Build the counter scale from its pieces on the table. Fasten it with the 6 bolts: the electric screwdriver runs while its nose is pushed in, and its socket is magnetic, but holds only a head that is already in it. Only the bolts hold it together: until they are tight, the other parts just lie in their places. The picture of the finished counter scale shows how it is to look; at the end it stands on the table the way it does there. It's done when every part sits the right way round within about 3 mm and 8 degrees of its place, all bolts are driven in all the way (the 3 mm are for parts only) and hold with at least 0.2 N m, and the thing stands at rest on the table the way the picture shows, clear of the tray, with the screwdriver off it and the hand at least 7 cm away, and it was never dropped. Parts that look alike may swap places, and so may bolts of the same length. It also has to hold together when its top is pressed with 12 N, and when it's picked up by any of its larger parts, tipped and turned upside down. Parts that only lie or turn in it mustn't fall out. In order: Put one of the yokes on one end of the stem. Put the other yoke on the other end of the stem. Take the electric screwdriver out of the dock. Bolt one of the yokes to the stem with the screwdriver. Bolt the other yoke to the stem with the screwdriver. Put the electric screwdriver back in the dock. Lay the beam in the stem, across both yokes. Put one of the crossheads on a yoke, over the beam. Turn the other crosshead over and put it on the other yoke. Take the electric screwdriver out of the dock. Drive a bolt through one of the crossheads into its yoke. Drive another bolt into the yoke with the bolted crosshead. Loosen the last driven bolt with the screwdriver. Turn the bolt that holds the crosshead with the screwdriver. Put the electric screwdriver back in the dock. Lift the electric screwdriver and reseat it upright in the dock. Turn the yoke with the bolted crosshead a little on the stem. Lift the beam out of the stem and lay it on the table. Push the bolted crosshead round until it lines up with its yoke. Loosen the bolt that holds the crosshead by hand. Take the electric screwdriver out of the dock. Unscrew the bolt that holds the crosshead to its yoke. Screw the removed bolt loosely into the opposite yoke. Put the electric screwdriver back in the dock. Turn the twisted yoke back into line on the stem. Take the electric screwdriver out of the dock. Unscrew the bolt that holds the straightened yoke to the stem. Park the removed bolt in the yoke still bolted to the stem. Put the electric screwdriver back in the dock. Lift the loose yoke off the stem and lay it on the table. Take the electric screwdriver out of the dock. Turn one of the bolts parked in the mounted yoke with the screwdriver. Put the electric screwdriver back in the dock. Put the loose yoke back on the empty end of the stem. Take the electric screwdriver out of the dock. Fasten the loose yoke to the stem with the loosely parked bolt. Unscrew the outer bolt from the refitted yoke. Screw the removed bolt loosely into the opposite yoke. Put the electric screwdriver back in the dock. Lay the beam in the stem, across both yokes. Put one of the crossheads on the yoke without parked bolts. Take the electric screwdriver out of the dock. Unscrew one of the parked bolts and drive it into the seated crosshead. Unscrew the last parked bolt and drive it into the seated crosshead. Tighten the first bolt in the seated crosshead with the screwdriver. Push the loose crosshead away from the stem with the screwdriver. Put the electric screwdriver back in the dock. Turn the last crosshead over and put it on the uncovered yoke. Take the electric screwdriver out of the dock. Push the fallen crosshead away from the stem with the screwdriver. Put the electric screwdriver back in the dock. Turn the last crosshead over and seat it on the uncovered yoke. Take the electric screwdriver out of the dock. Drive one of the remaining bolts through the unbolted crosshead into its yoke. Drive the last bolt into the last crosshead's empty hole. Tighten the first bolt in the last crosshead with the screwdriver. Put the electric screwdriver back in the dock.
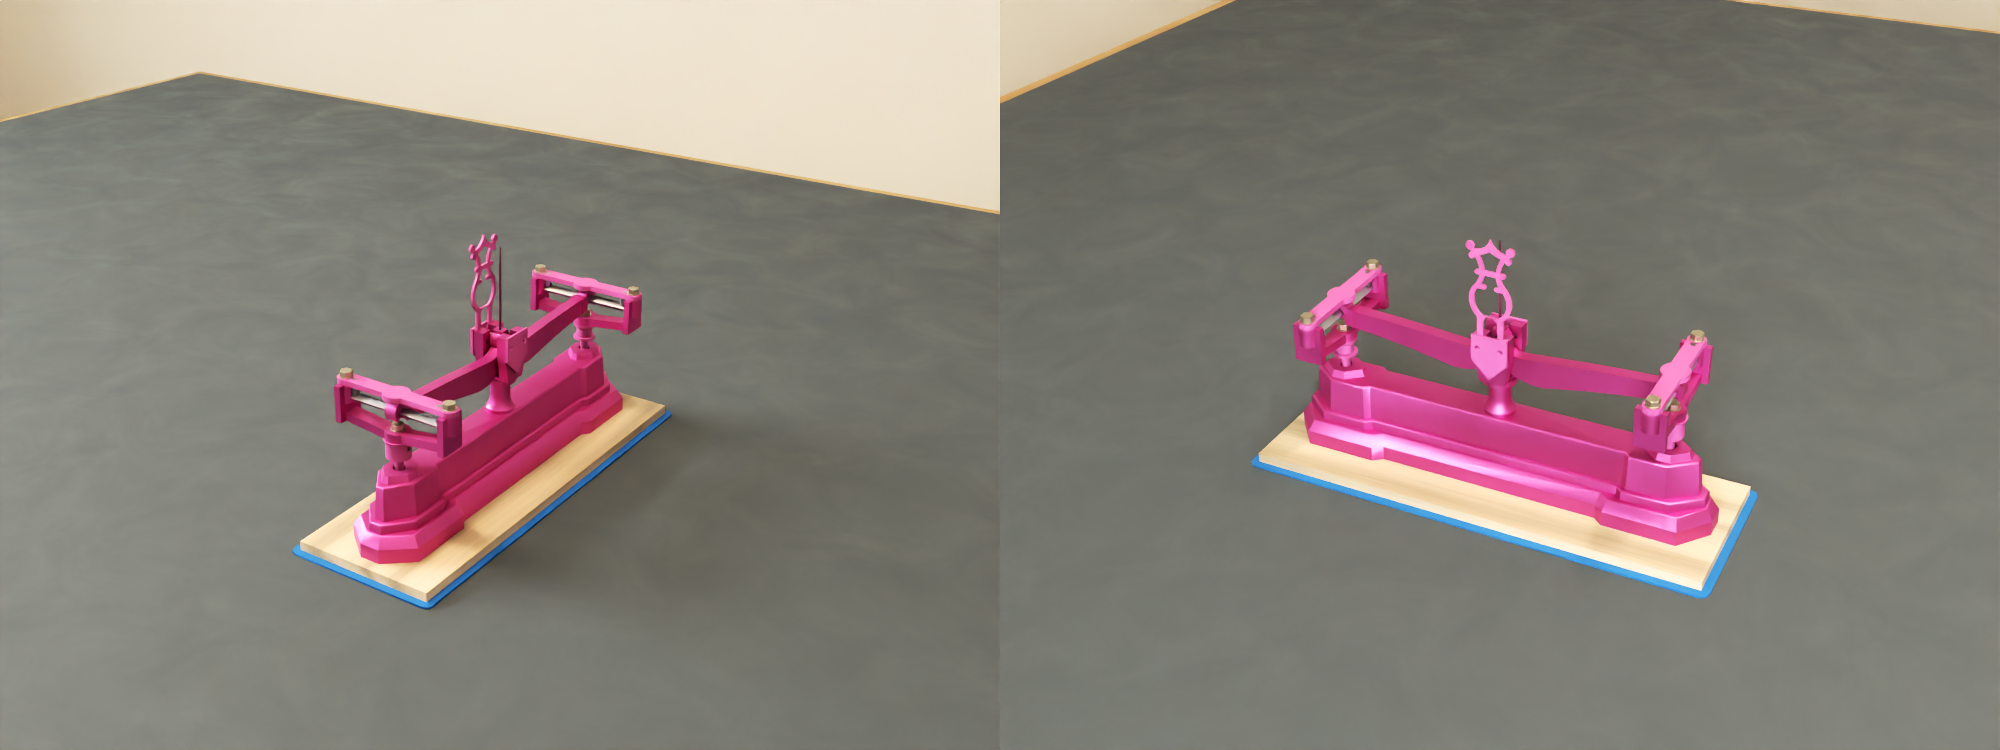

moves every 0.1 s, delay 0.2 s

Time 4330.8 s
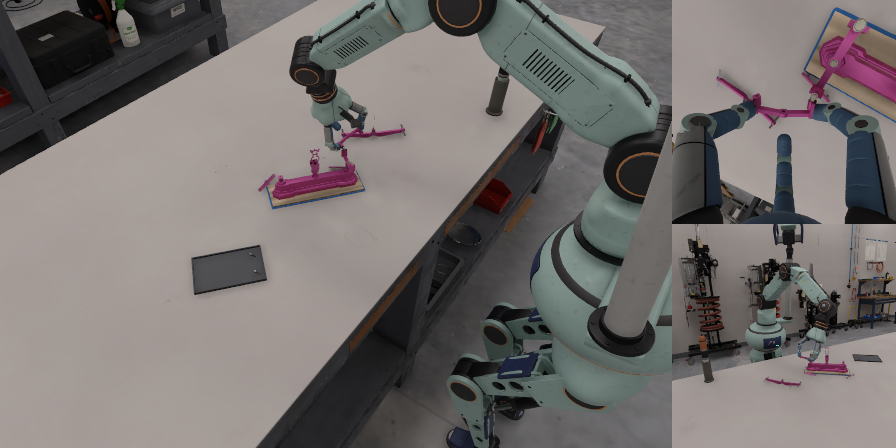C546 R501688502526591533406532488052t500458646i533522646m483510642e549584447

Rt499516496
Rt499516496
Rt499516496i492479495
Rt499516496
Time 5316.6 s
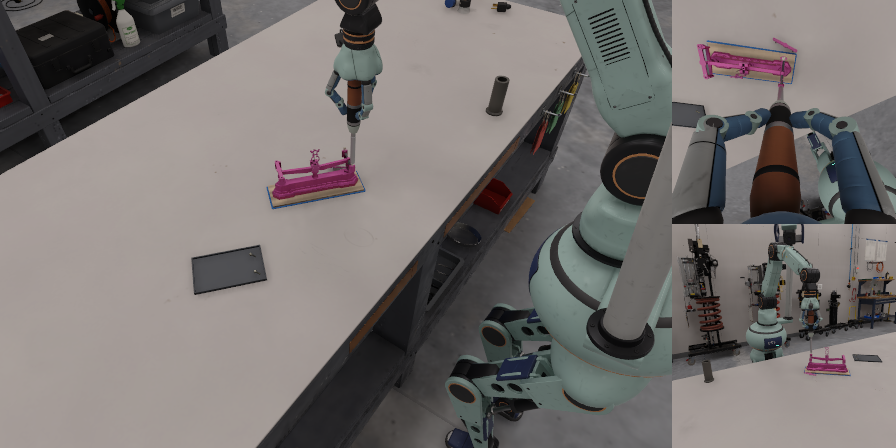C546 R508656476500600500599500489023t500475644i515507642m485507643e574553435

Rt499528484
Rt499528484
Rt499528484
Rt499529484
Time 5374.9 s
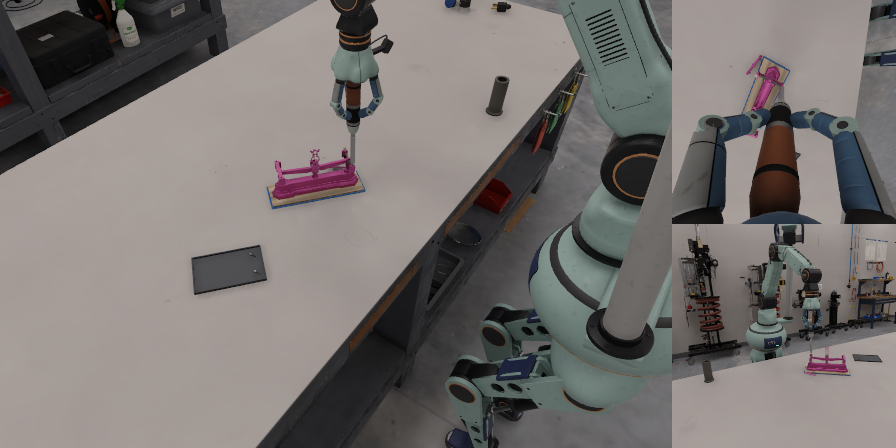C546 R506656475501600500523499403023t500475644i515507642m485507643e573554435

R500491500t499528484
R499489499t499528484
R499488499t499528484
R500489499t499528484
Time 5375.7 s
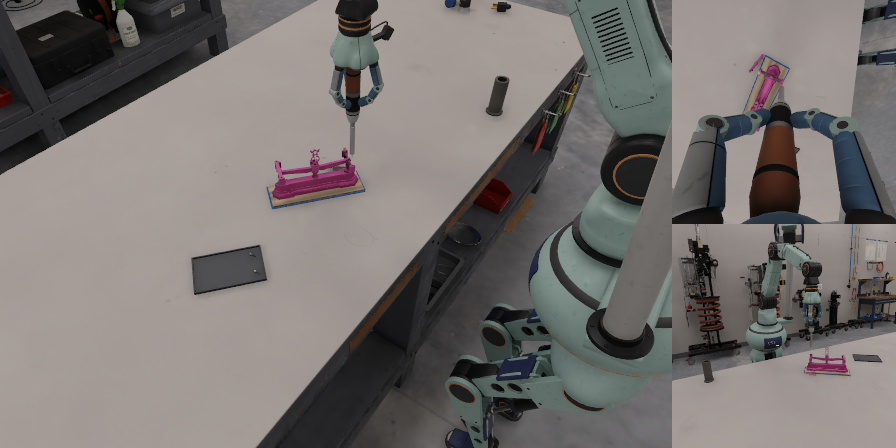C546 R506649475501600500523500403023t500475644i515507642m485507643e575552434

Rt499528484
Rt499528484
Rt499528484
Rt499528484
Rt499528484
R500498500t499528484
Rt499528484
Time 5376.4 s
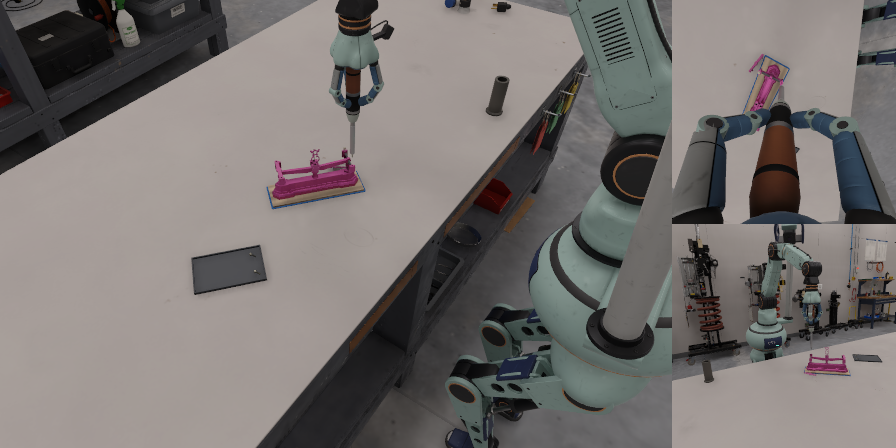C546 R506649475501600500523499403023t500475644i515507642m485507643e575552434

Rt499528484
Rt499528484
Rt499528484
Rt499528484
Rt499528484
Rt499528484
Rt499528484
Rt499528484
Rt499528484
Rt499528484
Rt499528484
Rt499528484
Rt499528484
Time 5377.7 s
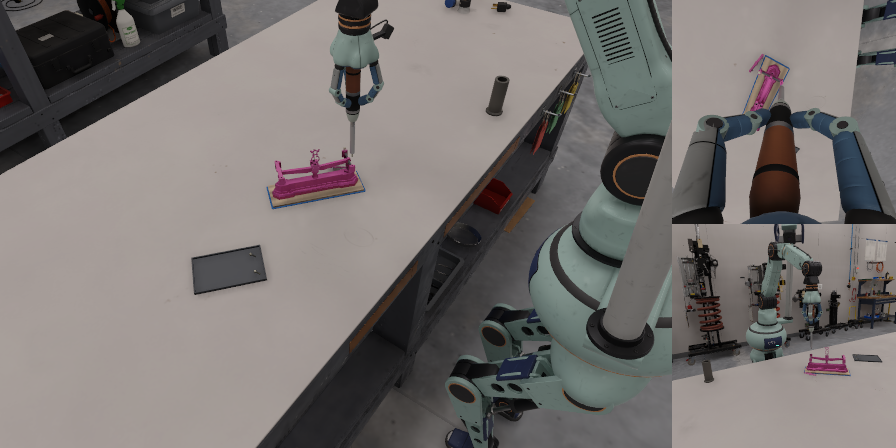C546 R506648475501600500523499403023t500475644i515507642m485507643e575552434

Rt499528484
Rt499528484
Rt499528484
Rt499528484
Rt499528484
Rt499528484
Rt499528484
Rt499528484
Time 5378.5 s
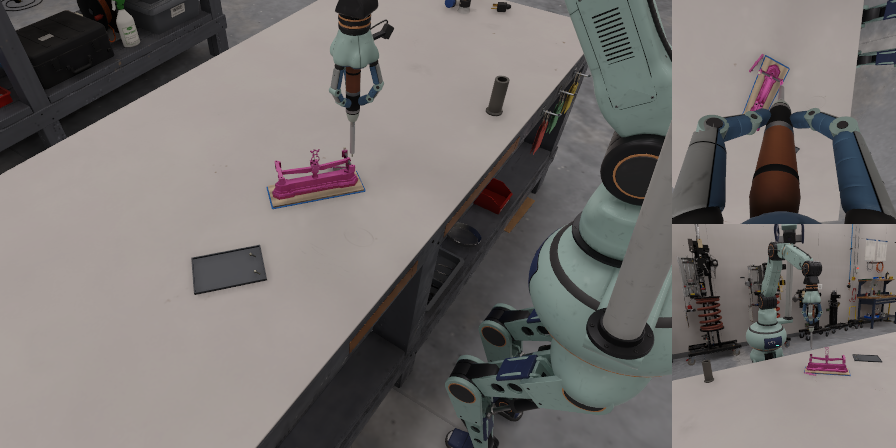C546 R506648475501600500523499403023t500475644i515507642m485507643e575552434

Rt499528484
Rt499528484
Rt499528484
Rt499528484
Rt499528484
Rt499528484
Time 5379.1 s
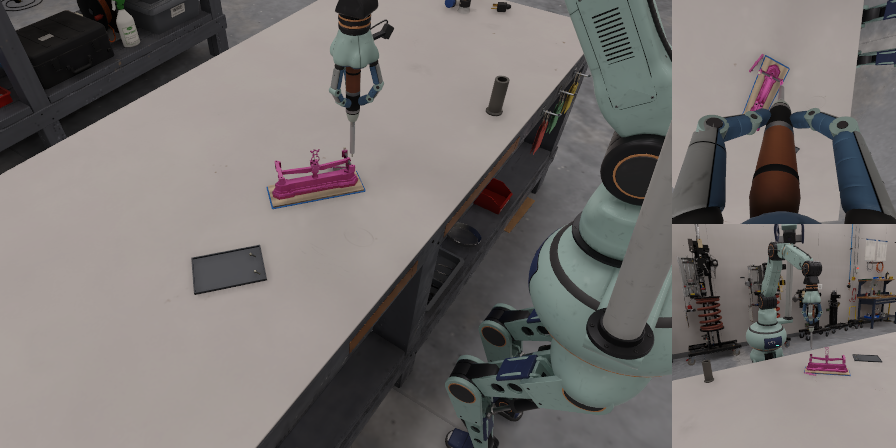C546 R506648475501600500523499403023t500475644i515507642m485507643e575552434

Rt499528484
Rt499528484
Rt499528484
Rt499528484
Rt499528484
Rt499528484
Rt499528484
Rt499528484
Rt499528484
Rt499528484
Rt499528484
Rt499528484
Rt499528484
Rt499528484
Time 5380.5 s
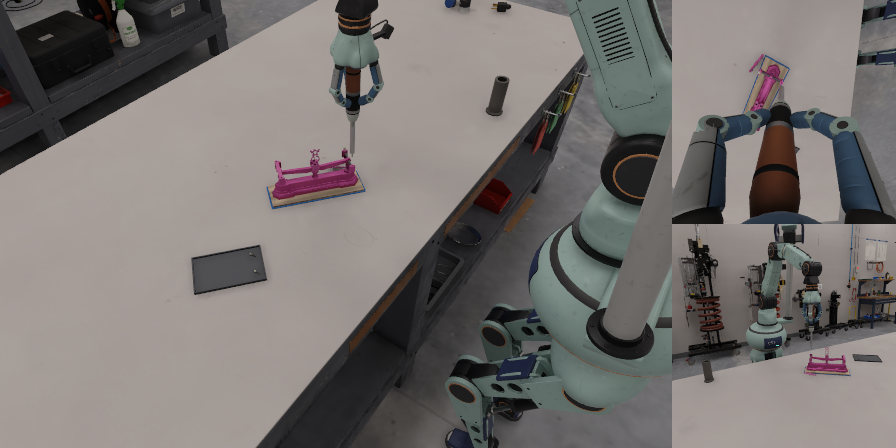C546 R506648475501600500523499403023t500475644i515507642m485507643e575552434

Rt499528484
Rt499528484
Rt499528485
Rt499528485
Rt499528484
R498496499501500501500t499528484
R495491498t499528484
R489485495t499528485
R481481493501499501500t499528485
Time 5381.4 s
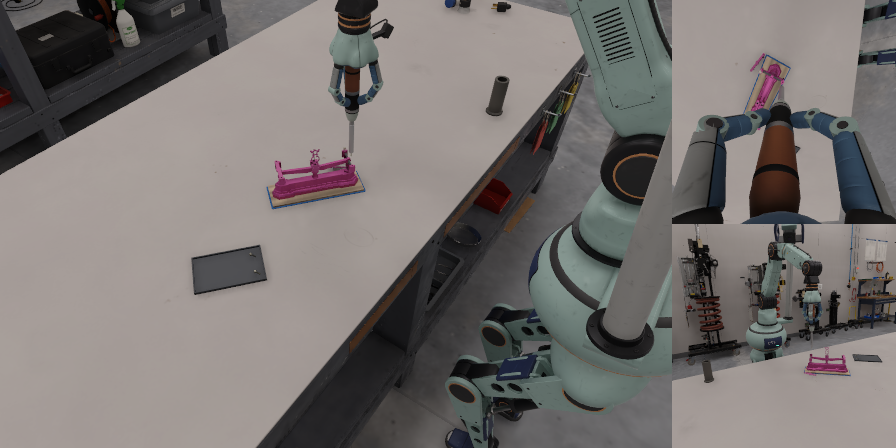C546 R505647474500600500523500403023t500475644i515507642m485507643e575552433

R473480490501498502500t499528484
R466482488500498502500t499528484
R461489488500498502500t499528484
R458498489500498502500t499528484
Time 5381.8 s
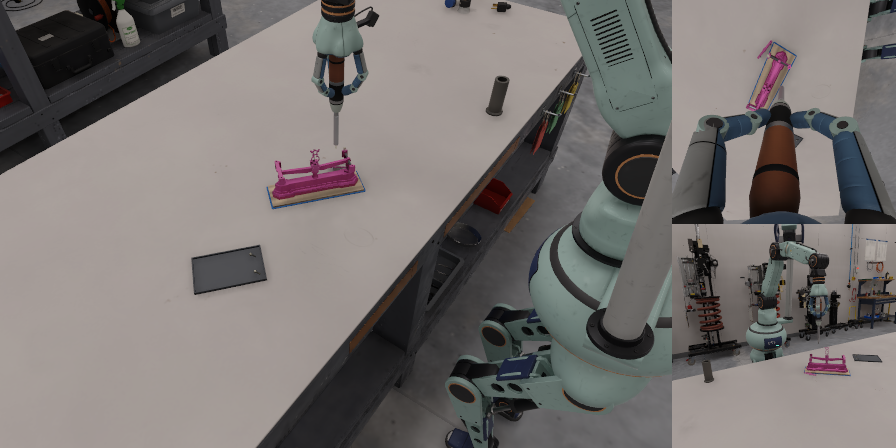C546 R496639471498600501525502403023t500475644i515507642m485507643e573553432

R459507489500498501500t499528485
R462514490500498500500t499528485
R467518492499499499500t499528484
R473518495499500498500t499528484
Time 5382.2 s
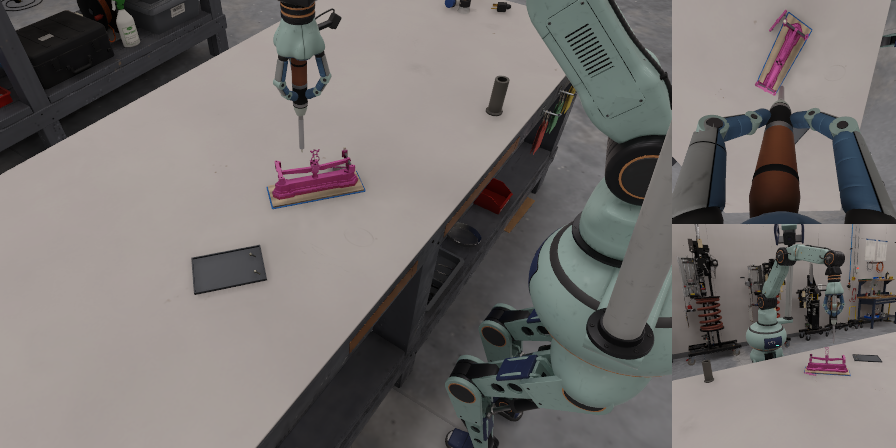C546 R476641465498600501528502404022t500475644i515507642m485507643e558565433

R481516497t499528484
R489512498500501499500t499528484
R495506499t499528484
Rt499528484
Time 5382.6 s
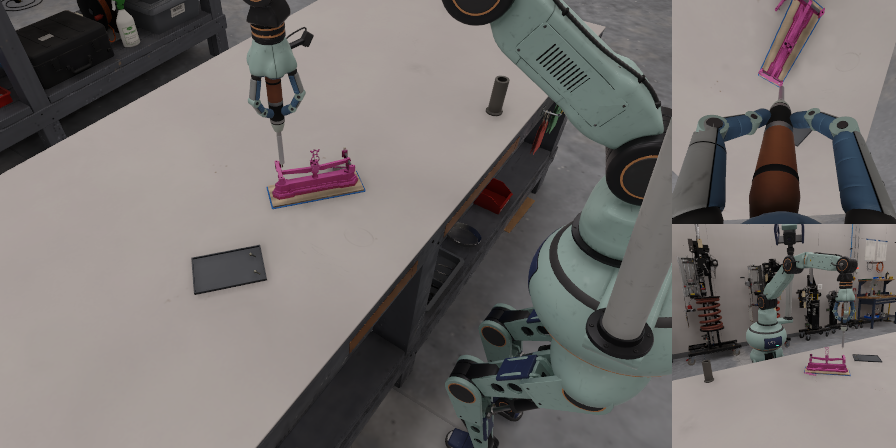C546 R467648463501600500528500404022t500475644i515507642m485507643e548575434

Rt499528484
Rt499528484
Rt499528484
Rt499528484
Rt499528484
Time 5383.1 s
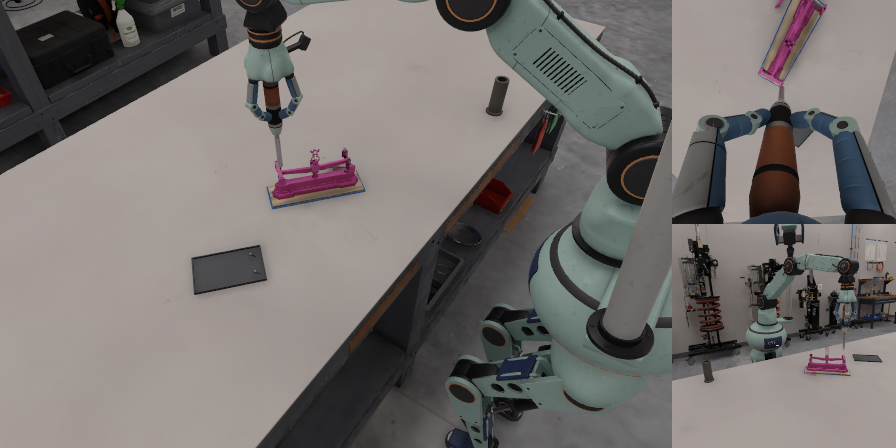C546 R467649463500600500527500404022t500475644i515507642m485507643e548576434

Rt499528484
Rt499528484
Rt499528484
Rt499528484
Rt499528484
Rt499528485
Rt499528485
Rt499528484
Rt499528484m521480481
Rt499528484
Rt499528484
Rt499528484
Rt499528484
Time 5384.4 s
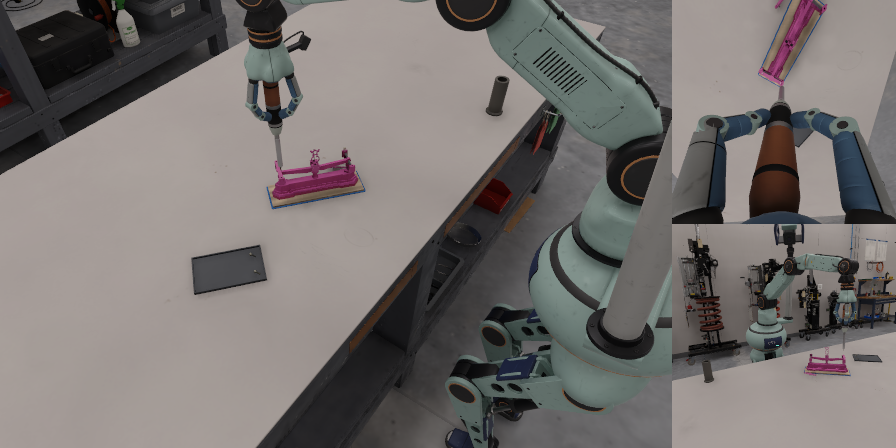C546 R467649463500600500527500404022t500475644i515507642m485507642e548576434

Rt499528484
Rt499528484
Rt499528484
Rt499528484
Rt499528484
Rt499528484
Rt499528484
Rt499528484
Rt499528484
Rt499528484
Rt499528484
Rt499528484
Rt499528484
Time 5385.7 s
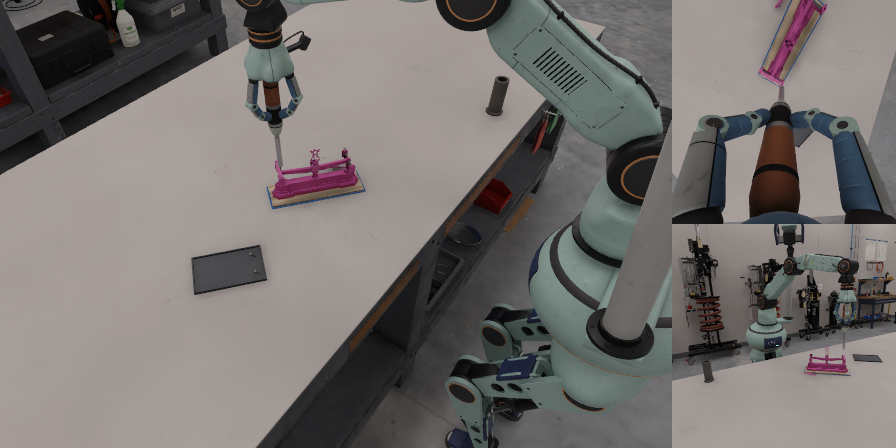C546 R467649463500600500527500404022t500475644i515507642m485507642e548576434

Rt499528484
Rt499528485
Rt499528485
Rt499528484
Rt499529484
Rt499528484
Rt499528485
Rt499528485
Rt499528484
Rt499528484
Rt499528484
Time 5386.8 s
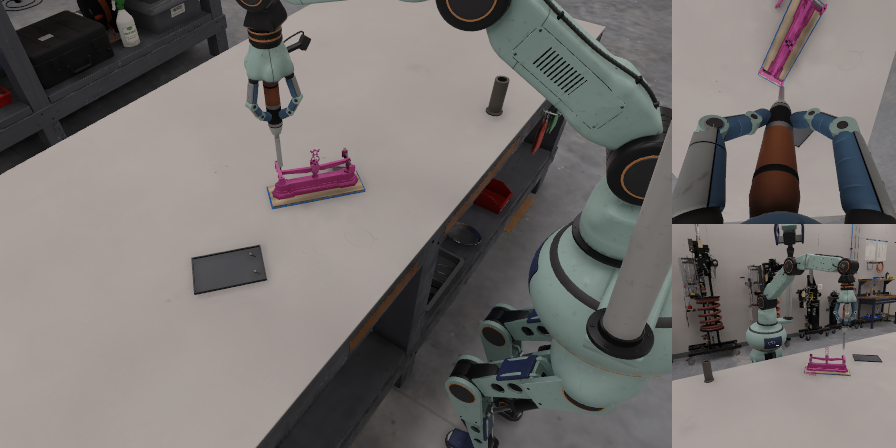C546 R467649463500600500527500404022t500475644i515507642m485507642e548576434

Rt499528485
Rt499528485
Rt499528484
Rt499528484
Rt499528484
Rt499528485
Rt499528485
Rt499528485
Rt499528484
R500500500t499528484
R500501500t499528485
R500502500t499528485
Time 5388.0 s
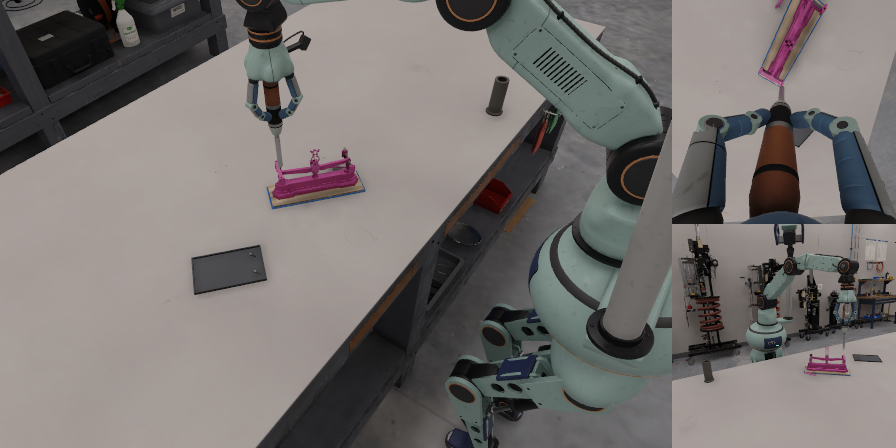C546 R467649463500600500527500404022t500475644i515507642m485507642e548576434

R500502501t499528485
R500503501t499528484
R500504501t499528484
R500505501t499528485
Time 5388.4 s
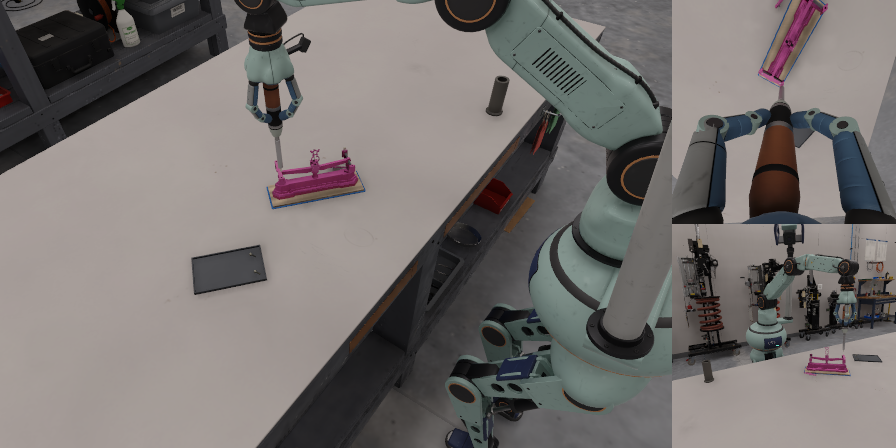C546 R466651463501600500527500404022t500475644i515507642m485507642e548577434

R500504501t499528485
R500503501t499528485
R500503501t499528484
R500504500t499528484
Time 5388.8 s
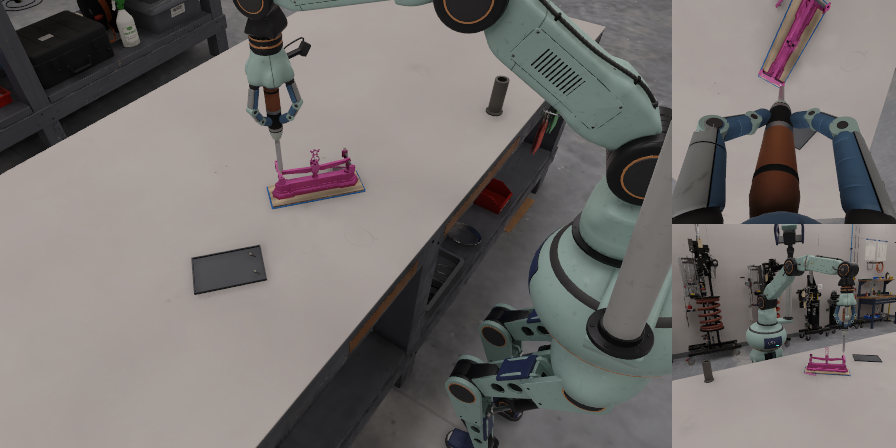C546 R466653464500600500527500404022t500475644i515507642m485507643e547577435

R500504499t499528485
R500503499t499528485
R500502500t499528485
R500502500t499528485
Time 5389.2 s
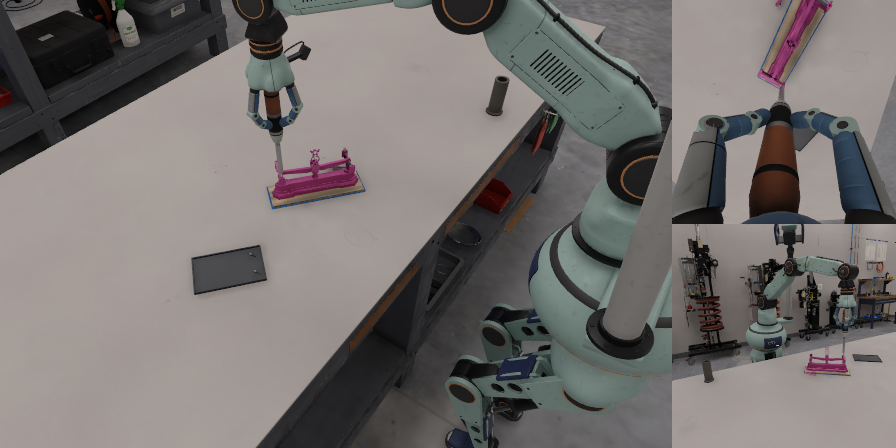C546 R466655464501600500527500404022t500475644i515507642m485507643e547578435

R500499500t499528485
Rt499528485
Rt499528485
Rt499528485
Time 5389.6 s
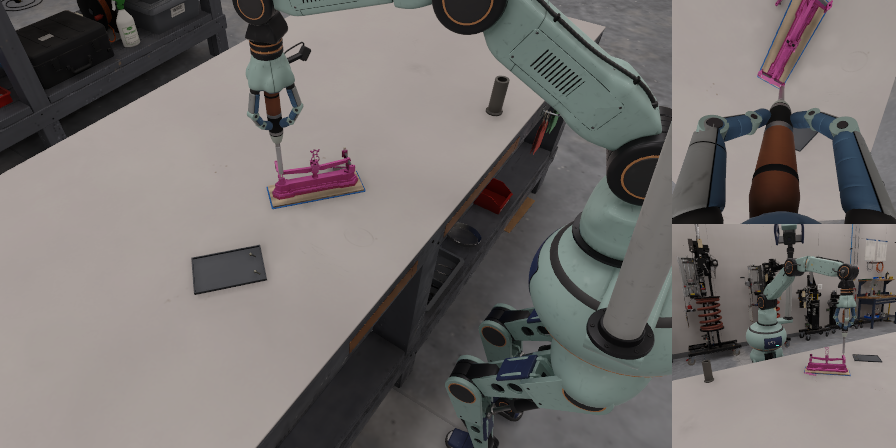C546 R466655464501600500527500404022t500475644i515507642m485507642e547578435

Rt499528485
Rt499528485
Rt499528485
Rt499528485
Rt499528485
Rt499528485
Rt499528485
Rt499528485
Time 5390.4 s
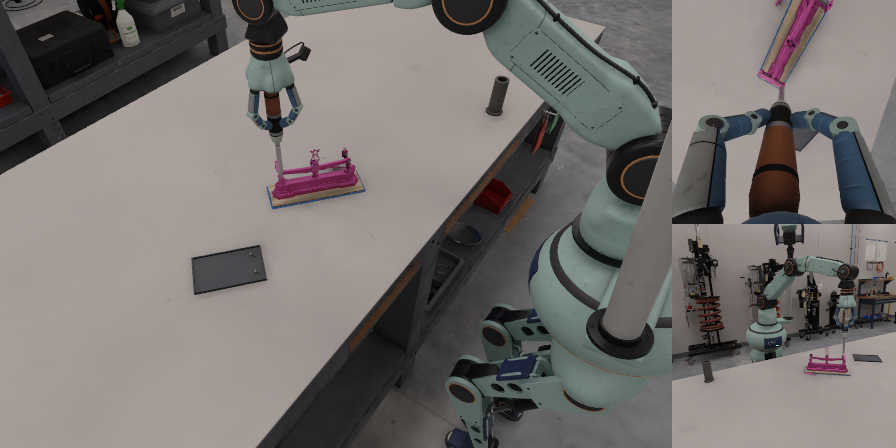C546 R466655464500600500527500404022t500475644i515507642m485507642e547578435

Rt499528485
Rt499528485
Rt499528485
Rt499528485
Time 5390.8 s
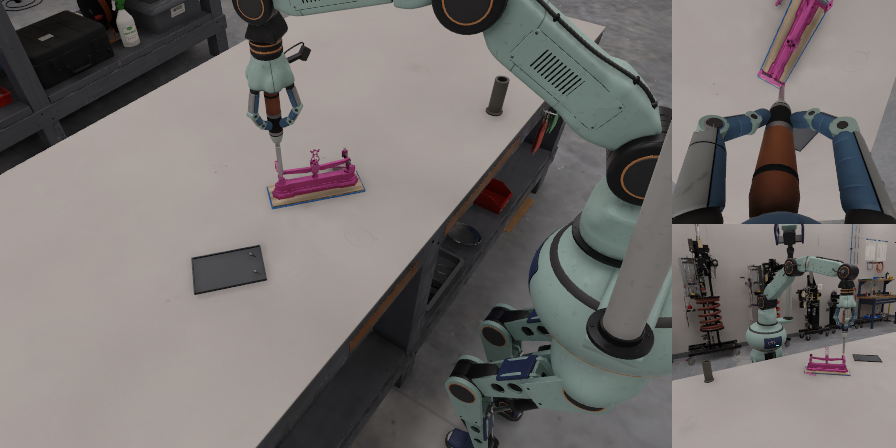C546 R466655464500600500527500404022t500475644i515507642m485507642e547578435

Rt499528485
Rt499528485
Rt499528485
Rt499528485
Rt499528485
Rt499528485
Rt499528485
Rt499528485
Rt499528485
Rt499528485i482486487
R500498500t499528485
R500497500t499528485
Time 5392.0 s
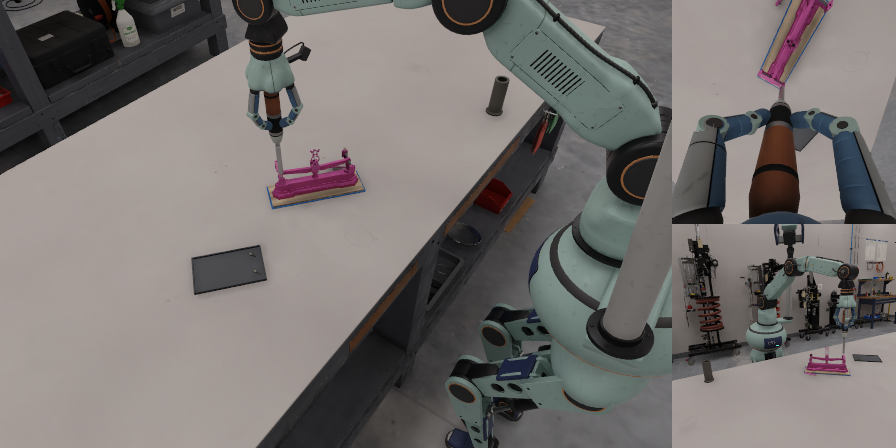C546 R466655464500600500527500404022t500475644i515507642m485507642e547578435

R500497499t499528485
R500498498t499528485
R500500498t499528485
R500502499t499528484
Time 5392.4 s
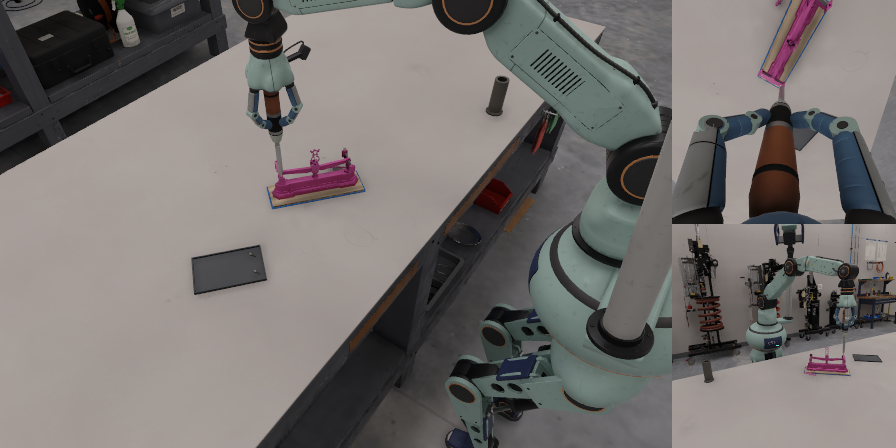C546 R466654464500600500527500404022t500475644i515507642m485507642e547577435

R501502500t499528484
R501502501t499528485
R500501501t499528485
R500502500t499528484
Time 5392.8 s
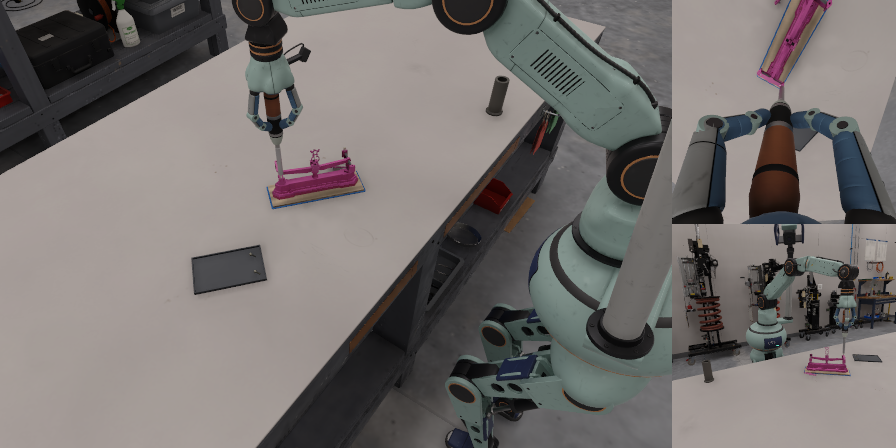C546 R466655463500600500527500404022t500475644i515507642m485507642e547577434

R500502500t499529484
R500502500t499528484
R500502499t499528485
R500503499t499528485
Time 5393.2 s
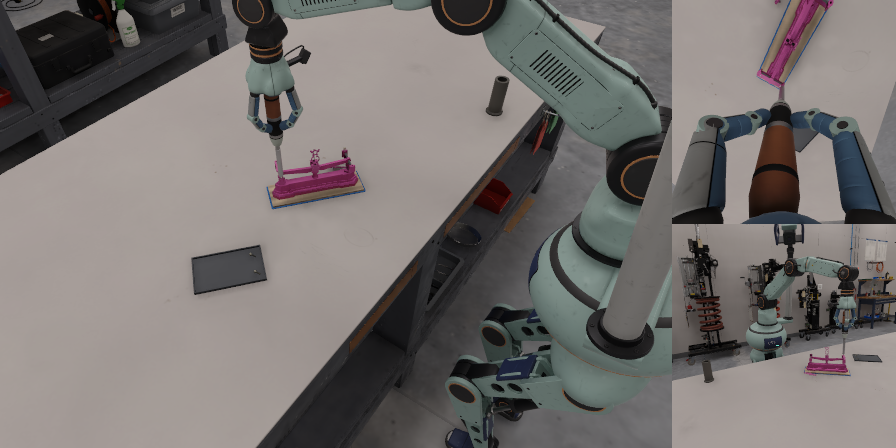C546 R466656464500600500527500404022t500475644i515507642m485507642e547578435

R500499500t499528485
Rt499528485
Rt499528484
Rt499528484
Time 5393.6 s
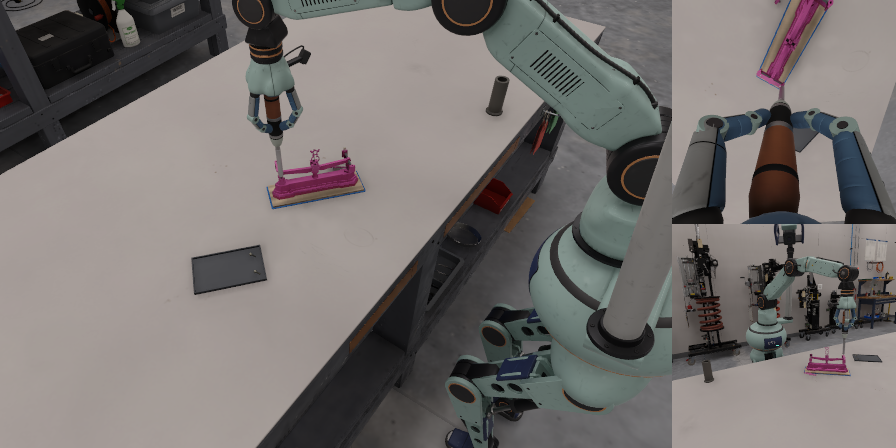C546 R466656463500600500527500404022t500475644i515507642m485507642e547578435

Rt499528484
Rt499528485
Rt499528485
Rt499528484
Rt499528484
Rt499528484
Rt499528485
Rt499528485
Rt499528484
Rt499528484
Rt499528484
Rt499528484
Rt499528484
Rt499528484
Rt499528484
Rt499528484
Rt499528484
Rt499528484
Rt499528484
Rt499528484
Rt499528484
Rt499528484
Rt499528484
Rt499528484
R501498500t499528484
R501497500t499528484
Rt499528484
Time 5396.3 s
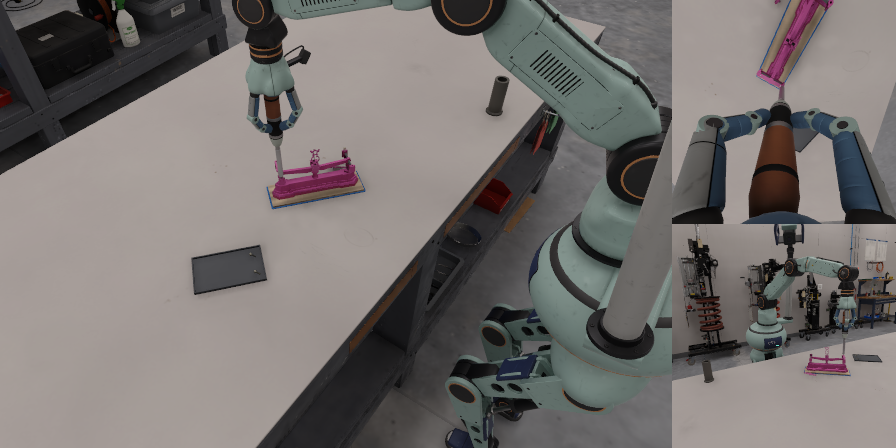C546 R466656463501600500527500404022t500475644i515507642m485507642e547578435

Rt499528484
R500501501t499528484
R501502501t499528484
R501502500t499528484
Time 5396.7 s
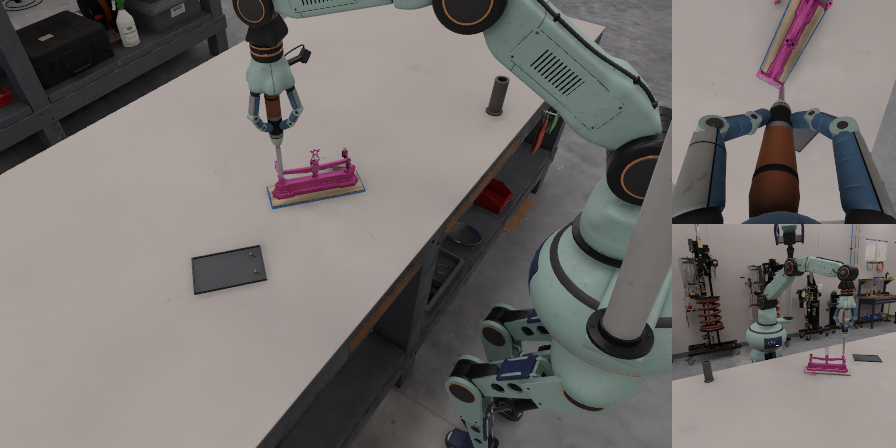C546 R466656463500600500527500404022t500475644i515507642m485507642e547578435

R500501499t499528484
R500499500t499528485
Rt499528485
Rt499528484
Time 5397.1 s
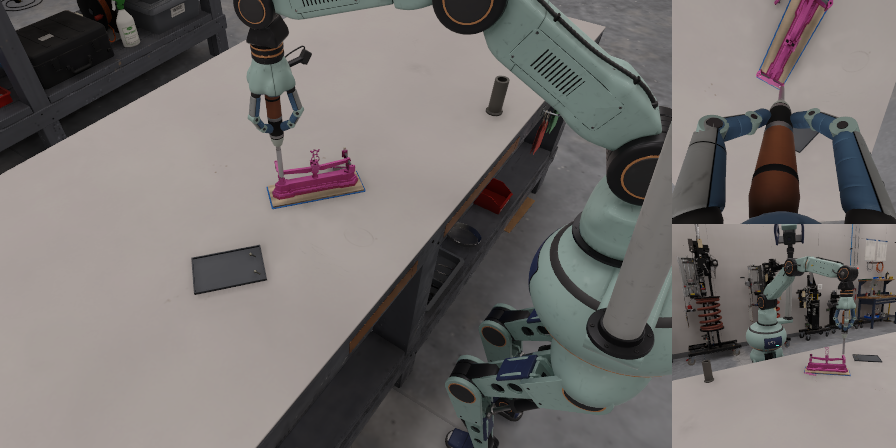C546 R467656463500600500527500404022t500475644i515507642m485507642e547578435

Rt499528484
Rt499528484
Rt499528484
Rt499528484
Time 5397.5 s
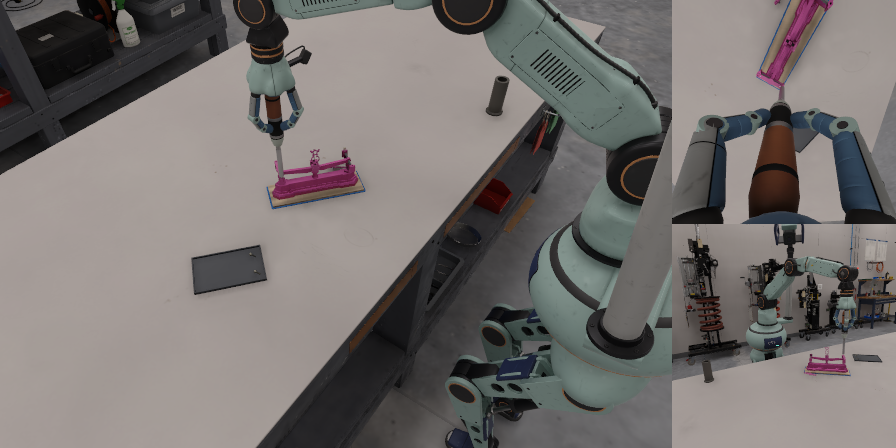C546 R467656464500600500527500404022t500475644i515508642m485507642e547578435

Rt499528484
Rt499528484
Rt499528484
Rt499528484
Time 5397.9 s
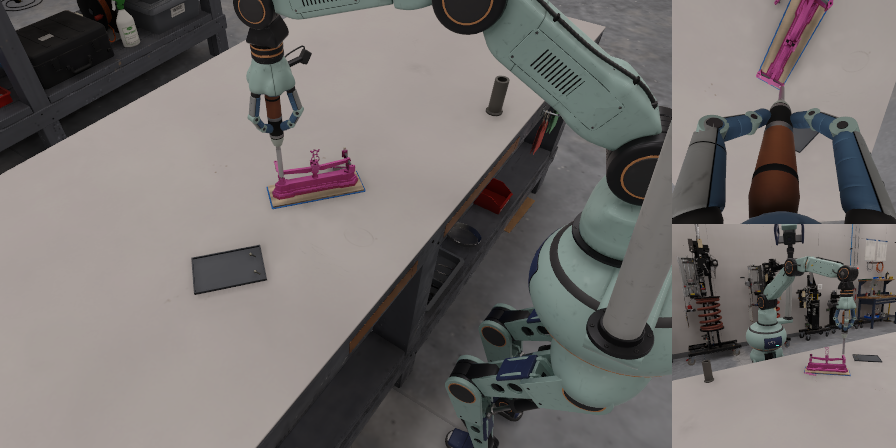C546 R467656464500600500527500404022t500475644i515508642m485507642e547578435

Rt499528484
Rt499528484
Rt499528484
Rt499528484
Rt499528484
Rt499528484i482485486
Rt499528484
Rt499528484
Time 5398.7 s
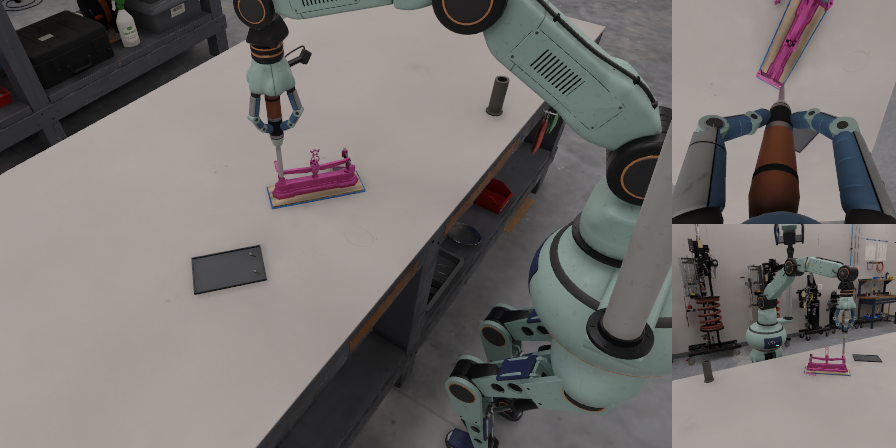C546 R467656464500600500527500404022t500475644i515507642m485507642e547578435

Rt499528484
Rt499528484
Rt499528484
Rt499528485
Rt499528484
Rt499528484
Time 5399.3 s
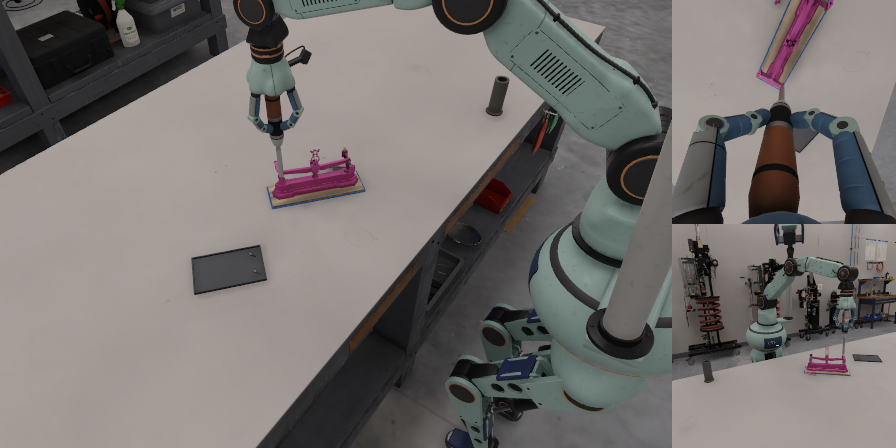C546 R467656464500600500527500404022t500475644i515507642m485507642e547578435

Rt499528484
Rt499528484
Rt499528485
Rt499528485
Rt499528484
Rt499528484
Rt499528484
Rt499528484
Rt499528485
Rt499528485
Rt499528484
Rt499528484
Rt499528484
Rt499528485
Rt499528485
Rt499528484
Rt499528484
Rt499528484
Rt499528485
Rt499528485
Rt499528484
Rt499528484
Rt499528484
Rt499528485
Rt499528485
Rt499528485
Rt499528484
Rt499528484
Rt499528484
Rt499528485
Rt499528485
Rt499528485
Rt499528484
Rt499528484
Rt499528484
Rt499528485
Rt499528485
Rt499528485
Rt499528484
Rt499528484
Rt499528485
Rt499528485
Rt499528485
Rt499528484
Rt499528484
Rt499528485
Rt499528485
